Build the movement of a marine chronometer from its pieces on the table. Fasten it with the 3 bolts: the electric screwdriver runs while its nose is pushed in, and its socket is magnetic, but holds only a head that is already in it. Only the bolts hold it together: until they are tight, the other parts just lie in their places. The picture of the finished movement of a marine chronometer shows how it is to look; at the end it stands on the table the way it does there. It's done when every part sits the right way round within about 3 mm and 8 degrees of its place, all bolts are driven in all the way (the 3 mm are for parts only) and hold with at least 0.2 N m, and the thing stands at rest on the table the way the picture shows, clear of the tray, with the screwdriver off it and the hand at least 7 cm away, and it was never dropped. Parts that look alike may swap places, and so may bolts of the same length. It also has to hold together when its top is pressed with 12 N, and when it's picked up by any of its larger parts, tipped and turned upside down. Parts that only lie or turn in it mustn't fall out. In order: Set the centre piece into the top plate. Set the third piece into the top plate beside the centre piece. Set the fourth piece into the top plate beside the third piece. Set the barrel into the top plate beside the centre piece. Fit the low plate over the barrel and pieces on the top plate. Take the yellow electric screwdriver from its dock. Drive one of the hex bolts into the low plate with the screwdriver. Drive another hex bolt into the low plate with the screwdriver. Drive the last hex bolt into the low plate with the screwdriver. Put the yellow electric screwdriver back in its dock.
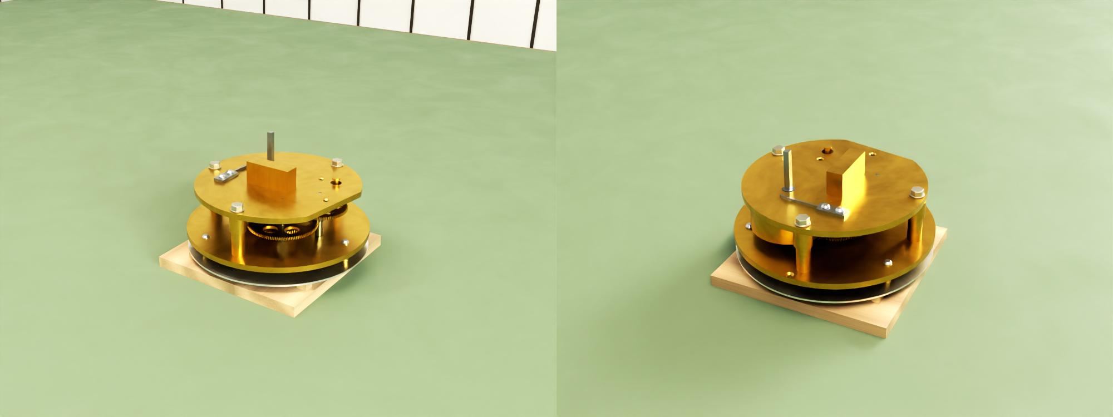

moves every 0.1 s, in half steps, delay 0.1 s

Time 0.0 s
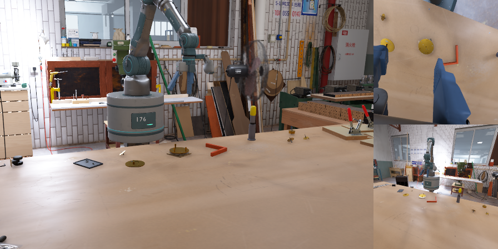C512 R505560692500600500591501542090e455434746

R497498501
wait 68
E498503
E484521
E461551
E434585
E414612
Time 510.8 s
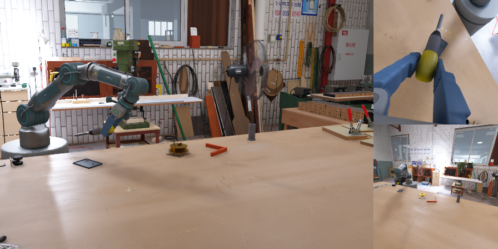C512 R416596628446583515528500596034e371534668

hold
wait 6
B500504500
B500511500
B500521500
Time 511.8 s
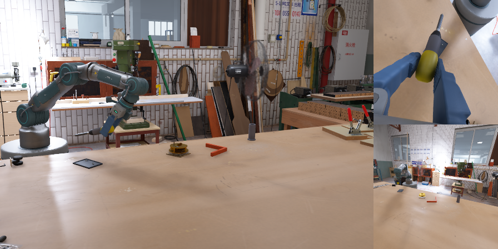C512 R417596628446583515528500596034e371534668

B500530500
B500539500
B500547500
B500554501
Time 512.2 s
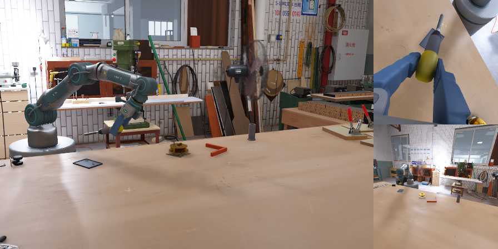C512 R428596633446583515528500596034e382534673

B500560501
B500564500
B500568500
B500570501
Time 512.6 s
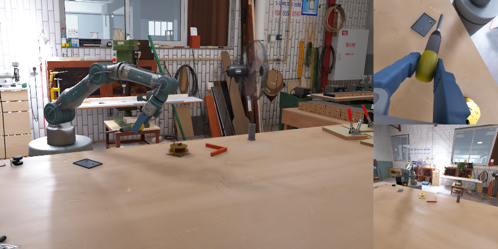C512 R451596644446583515528500596034e405534684

B500571501
B500570500
B500568500
B500564500
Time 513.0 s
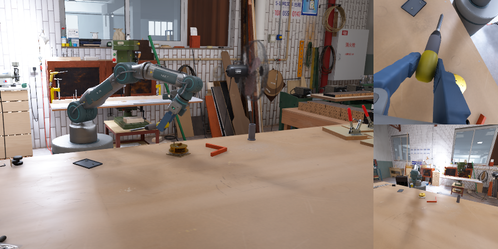C512 R478596657446583515528501596034e432534696

B500560501
B500554501
B500547500
B500538500
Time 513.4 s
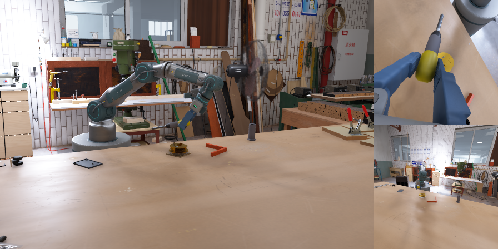C512 R502596668446583515528501596034e456534707

B500530500
B500521500
B500511500
hold
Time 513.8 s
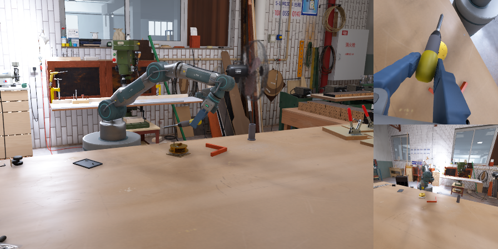C512 R514596673446583515528501596034e468534713

hold
hold
hold
hold
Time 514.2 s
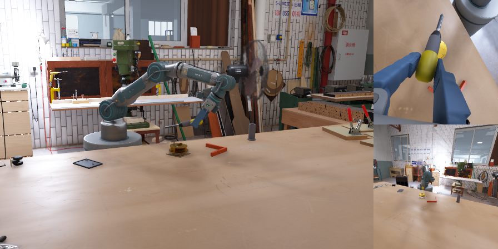C512 R514596673446583515528500596034e468534713

hold
hold
hold
hold
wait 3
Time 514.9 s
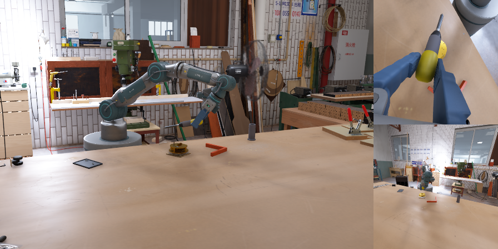C512 R514596673446583515528500596034e469534713

hold
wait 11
R497494503501498497500
R492490507505496494500
R486482510508492485500
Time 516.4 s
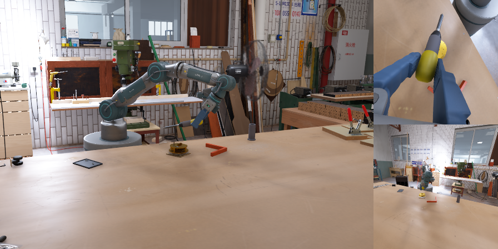C512 R514596674447583515527500596034e468533713

R478474514516486475500
R471468522520480467500
R467468525523474458500
R466468529524472452500
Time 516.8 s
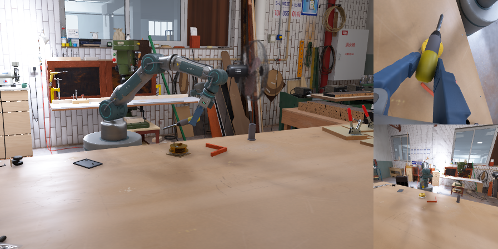C512 R510592676460589520516486598034e458521716

R465466528523470451500
R464466528520468450500
R466466528516468450500
R465466526512470450500
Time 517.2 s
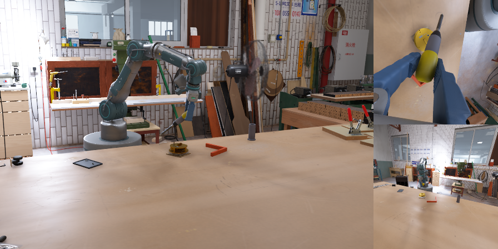C512 R504587682489595529484469594034e439505722

R464466528511470448500
R464468529509470446500
R465470527506470446500
R467476525503472450500
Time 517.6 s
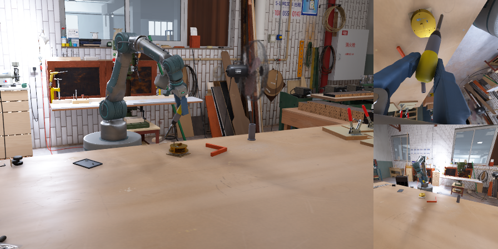C512 R497581689519590538452475584034e422496730

R467482522499476453500
R472492518500480460500
R477504514500486470500
R486514509500490483500
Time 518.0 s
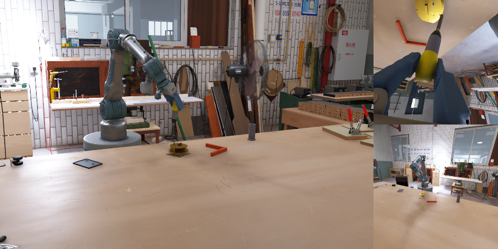C512 R490578693542579545432495573034e412493736

R492518506
R497516503499498499500
R499510501
R499504501
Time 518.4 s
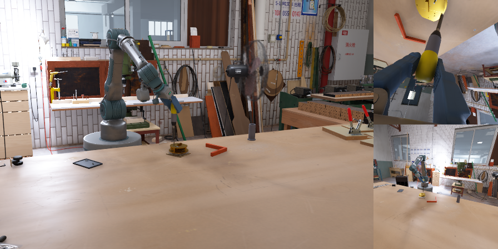C512 R489582694546575547428501570034e411493736

hold
hold
hold
hold
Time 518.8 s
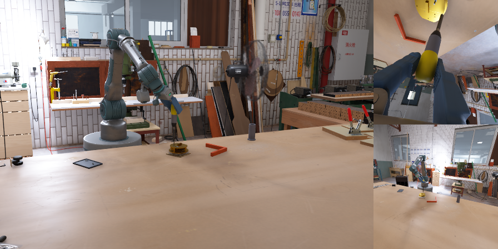C512 R489583694546576547428501570034e411493735

hold
hold
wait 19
R501496501
R504498504
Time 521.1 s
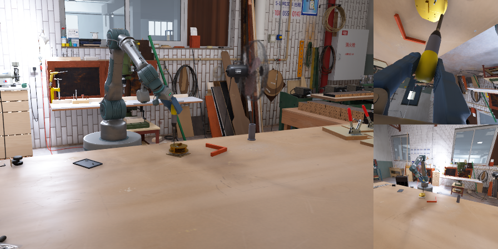C512 R489583694546576547428501570034e411493735

hold
R500498503
R499498501
hold
